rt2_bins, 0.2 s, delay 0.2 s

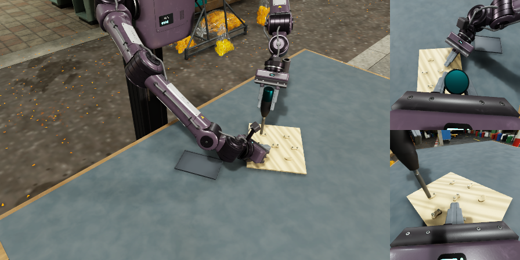R 650 -12 22, 10 88 -47, 99 -11 1, 0. L 586 37 150, 26 -51 -82, -89 -46 0, 35. Base. Camera 1070 -746 772, -57 52 -64, 68 73 -1

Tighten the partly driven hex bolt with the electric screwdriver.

0 128 128 128 128 128 128 255 128 128 128 128 128 128 255 128 128 128
